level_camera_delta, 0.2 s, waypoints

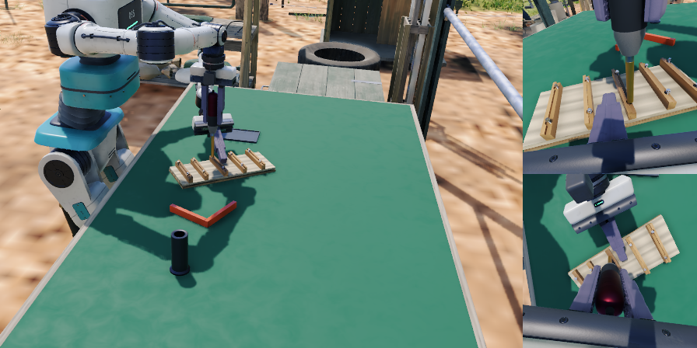R -109 674 1604, 1 100 -1, 97 -1 -24, 33. L -75 807 1605, 30 45 -84, -94 0 -34, 0. Base. Camera 1598, 3 47 88, 100 -6 0

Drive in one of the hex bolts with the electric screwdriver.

R501501498501501501467 L500510502503500502500 B500500500
